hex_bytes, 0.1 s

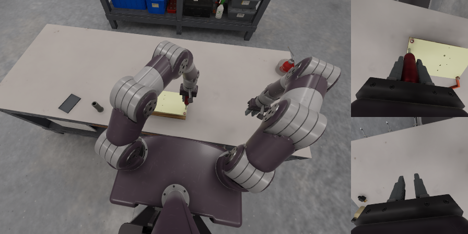R 441 774 360, -1 100 -1, -99 -1 16, 27. L 71 769 450, -1 100 -3, -99 0 16, 34. Base. Camera 988, 0 92 40, 100 0 0

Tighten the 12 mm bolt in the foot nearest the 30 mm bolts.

800800800800800800B7C7FF7F67CD800800800BF5800800800
